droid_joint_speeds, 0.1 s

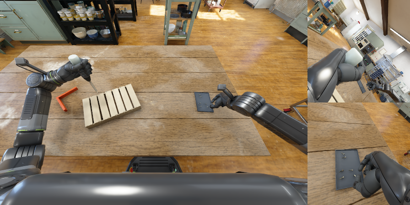R joints 8 71 -20 127 36 -67 90, 413 -333 810, 11 31 -94, 81 -57 -10, 2, tips 18 34 106, 18 60 108, 7 44 74, -10 40 66, -21 39 59. L joints 22 45 3 88 134 -69 14, 464 273 1029, -25 -97 7, -96 24 -11, 0, tips 35 -63 103, 19 -35 70, 5 -34 71, -9 -30 66, -22 -29 65. Torso joints 248. Base. Head 0 53. Camera 104 1 1322, 53 0 -85, 0 -100 0

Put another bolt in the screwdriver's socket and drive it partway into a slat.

[0.12, -0.29, -0.26, 0.05, -0.64, -0.64, 0.17, 0.97, 0.000, 0.000, 0.000, 0.000, 0.000, 0.000, 0.000, 0.000, 0.000, 0.000, 0.000, 0.000, 0.000, 0.000, 0.000, 0.05, -0.05, 0.01, -0.28, 0.01, -0.23, -0.24, 1.00, 0.000, 0.000, 0.000, 0.000, 0.000, 0.000, 0.000, 0.000, 0.000, 0.000, 0.000, 0.000, 0.000, 0.000, 0.000, 0.000, 0.000, 0.000, 0.00, 0.00, 0.00]
